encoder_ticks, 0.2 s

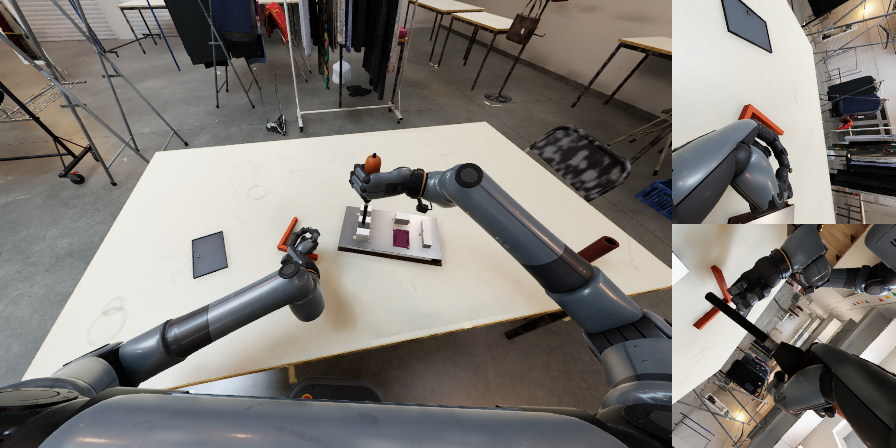R joints 25 51 -24 117 121 -35 -144, 577 -24 262, 78 62 -2, -62 78 -1, 0, tips 38 58 105, 24 37 69, 6 36 69, -13 33 63. L joints 12 39 -50 124 144 74 21, 524 87 94, 92 -37 9, -35 -72 60, 0, tips 17 -40 107, 24 -51 109, 6 -45 65, -13 -42 58. Torso joints 611. Base. Camera 127 3 601, 64 2 -77, 4 -100 0
2336,2634,1777,3378,3422,1644,405,0,38,58,105,24,37,69,6,36,69,-13,33,63,2179,2494,1476,3461,3682,2886,2283,0,17,-40,107,24,-51,109,6,-45,65,-13,-42,58,611,0,0,2048

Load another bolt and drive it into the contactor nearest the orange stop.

2413,2571,1728,3328,3434,1584,398,0,37,60,104,23,46,56,9,45,58,-11,44,53,2179,2495,1477,3463,3683,2887,2282,0,18,-42,107,24,-48,107,6,-44,65,-13,-41,58,611,0,0,2048
